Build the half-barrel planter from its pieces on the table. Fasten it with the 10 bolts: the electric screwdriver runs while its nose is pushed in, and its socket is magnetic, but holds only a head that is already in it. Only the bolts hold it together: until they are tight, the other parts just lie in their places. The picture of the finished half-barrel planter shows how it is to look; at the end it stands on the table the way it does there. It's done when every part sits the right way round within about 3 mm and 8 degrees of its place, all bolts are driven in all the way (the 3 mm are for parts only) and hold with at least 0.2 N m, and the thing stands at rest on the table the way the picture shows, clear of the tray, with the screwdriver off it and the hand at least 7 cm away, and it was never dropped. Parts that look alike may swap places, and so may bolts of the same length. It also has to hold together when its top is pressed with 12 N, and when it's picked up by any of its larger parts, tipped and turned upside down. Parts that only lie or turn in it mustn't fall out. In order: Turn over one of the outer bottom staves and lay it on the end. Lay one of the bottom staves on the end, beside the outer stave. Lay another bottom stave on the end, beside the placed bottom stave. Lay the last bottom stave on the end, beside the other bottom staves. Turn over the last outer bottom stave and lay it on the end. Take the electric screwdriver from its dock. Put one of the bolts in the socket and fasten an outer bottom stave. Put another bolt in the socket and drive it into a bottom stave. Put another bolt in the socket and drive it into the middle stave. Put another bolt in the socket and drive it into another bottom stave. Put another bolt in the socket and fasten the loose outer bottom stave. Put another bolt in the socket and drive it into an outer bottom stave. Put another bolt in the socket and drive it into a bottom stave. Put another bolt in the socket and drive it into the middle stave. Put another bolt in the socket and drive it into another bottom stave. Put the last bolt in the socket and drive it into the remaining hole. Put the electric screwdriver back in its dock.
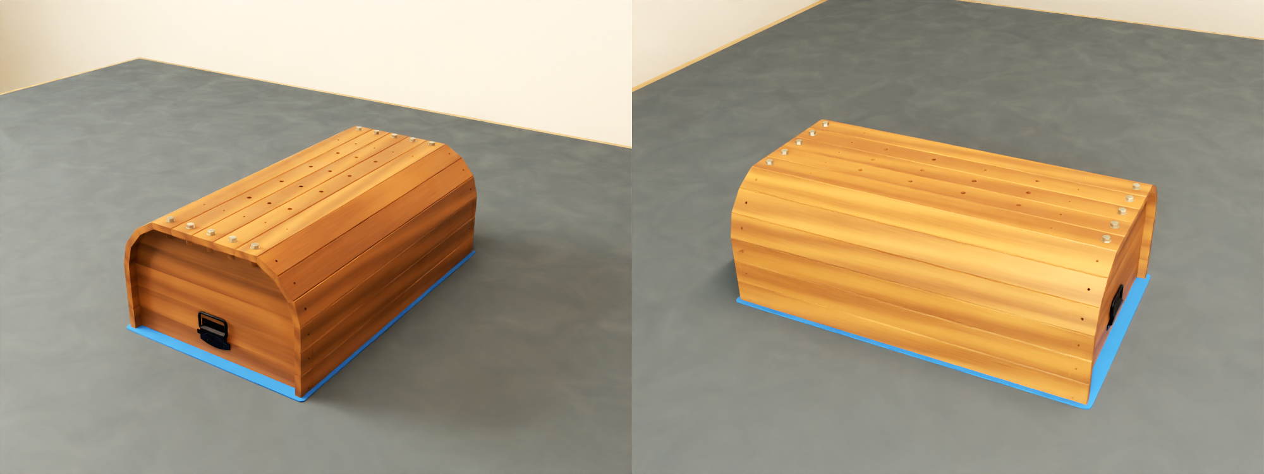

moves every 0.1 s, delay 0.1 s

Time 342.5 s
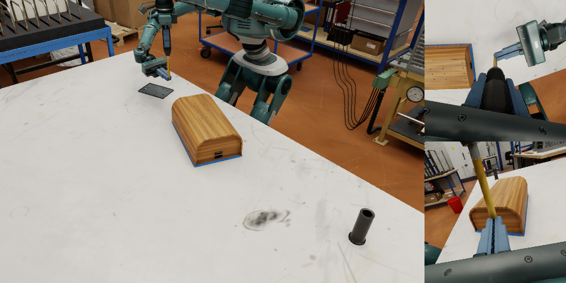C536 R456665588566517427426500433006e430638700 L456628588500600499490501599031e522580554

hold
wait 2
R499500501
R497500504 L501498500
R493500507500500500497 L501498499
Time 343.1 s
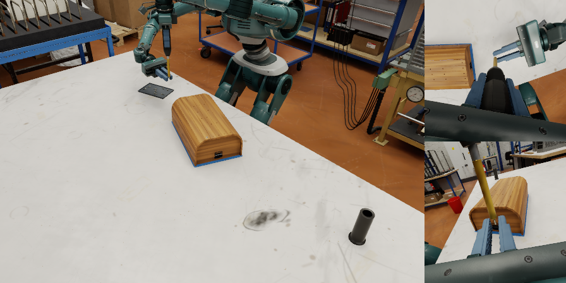C536 R455665588566517427426500433012e430638700 L456628588500600500490500599031e522580554

R491501511500500501506 L503499495
R489502514501500502500 L506500488
R486504518502499506500 L511500478
R484506522504498512500 L516499469
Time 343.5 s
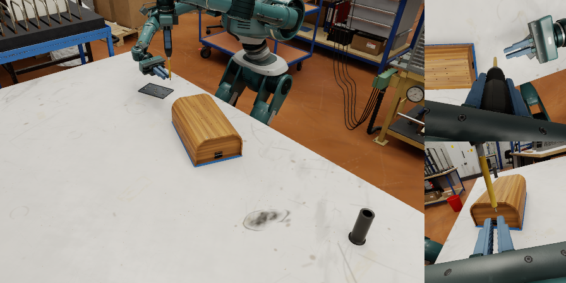C536 R451666593565519427426499433008e430637703 L457628585500600499490501599031e524580552

R484509524507497518500 L521499460e528499477
R485511524509496522500 L524499454
R485514526512493527500 L525499450
R484516528514491531500 L525499448
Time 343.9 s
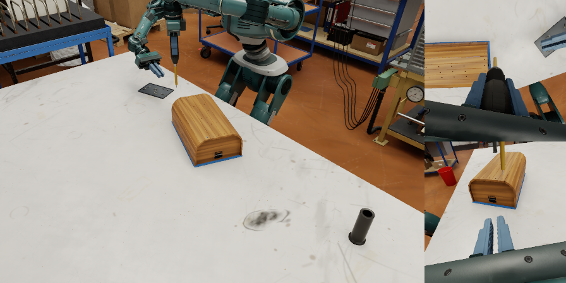C536 R445670603560544433431487429008e429629710 L466628567500600500490500599031e535580543

R483517528515490531500 L526500447
R485518527515489530500e495478500 L527500447
R485519526516487529500 L528499448
R485520525518485529500 L527498449e531503488
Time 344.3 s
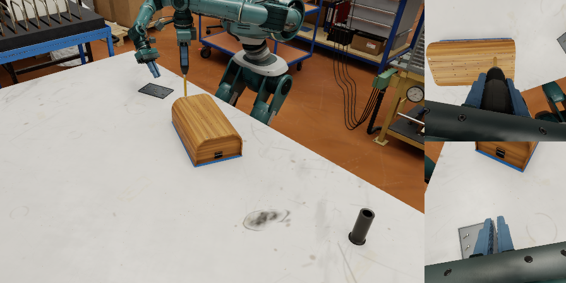C536 R439676613544575452449477417008e427619712 L476628548500600500490500599031e549583534

R485521524519485527500 L526497450
R486521523518486524500 L526498450
R488522521517487520500 L526500450
R490523518515489517500 L525500450
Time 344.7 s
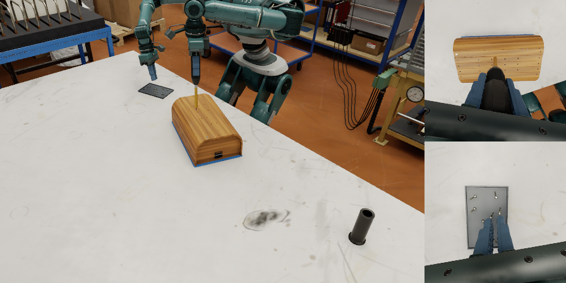C536 R432686625515598484478488403008e425614707 L488628524500600500490500599031e561585530

R493523514511492512500 L525503451
R495521509507495508500 L525506454
R497518506504497504500 L522509462
R500515503 L517510471
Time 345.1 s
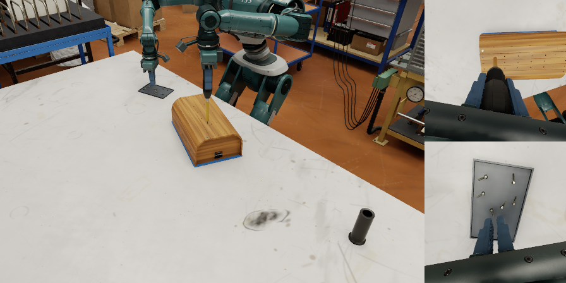C536 R430694630501600498489499401008e424616701 L498630506500600500490500599031e568588528

R500511501 L510510481
R500506500 L505509490
R500503500 L501507496
L500504499
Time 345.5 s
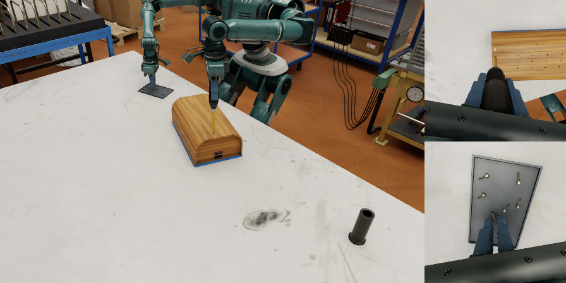C536 R430699630500600500490500400008e424618700 L503635497500600500490500599031e570590527

hold
hold
hold
hold
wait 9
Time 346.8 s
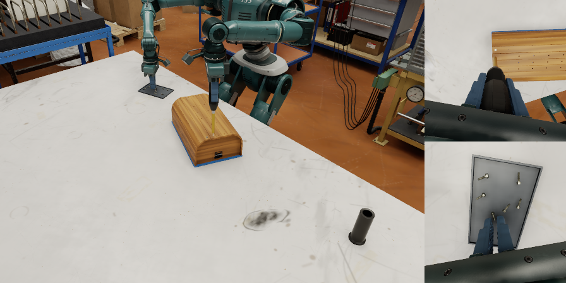C536 R430699630500600500490500401008e424618700 L503635497500600500490500599031e570591527

hold
hold
hold
hold
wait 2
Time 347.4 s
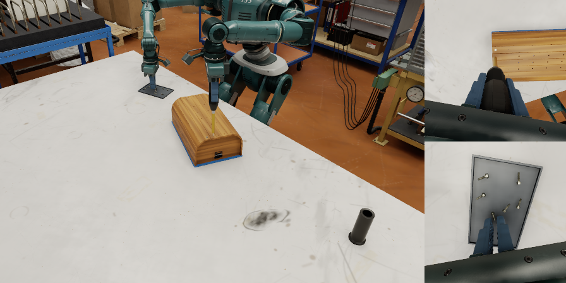C536 R430699630500600500490500401008e424618700 L503635497500600500490500599031e570591527

hold
hold
hold
hold
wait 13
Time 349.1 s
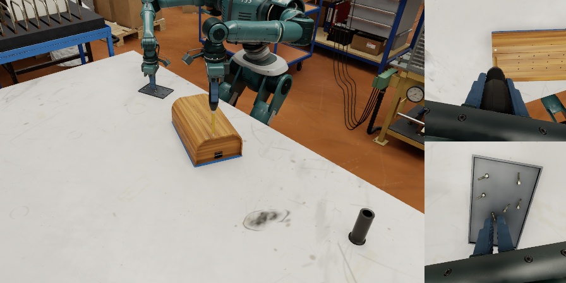C536 R430699630500600500490500401008e424618700 L503636497500600500490500599031e570591527

hold
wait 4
L501501501
hold
L500502501
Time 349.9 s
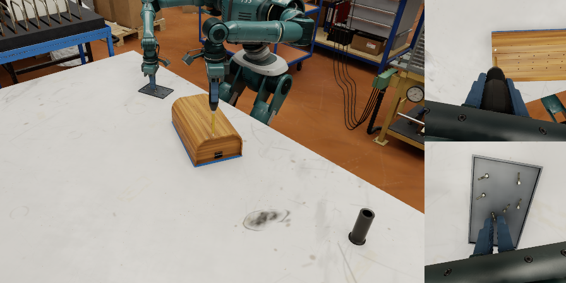C536 R430699630500600500490500401008e424618700 L503636497500600500490500599031e570591527

L500501501
L500501501
L500501500
hold
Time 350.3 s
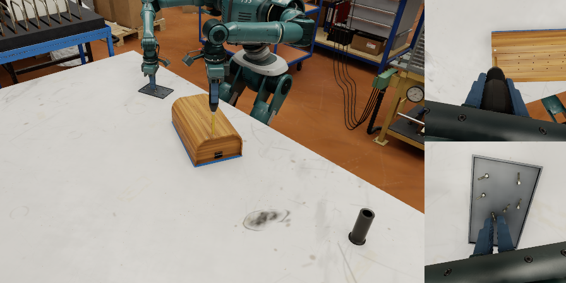C536 R430699630500600500490500401008e424618700 L503637497500600499490501599031e571591527

L500499500
hold
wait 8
L500500501
L500501501
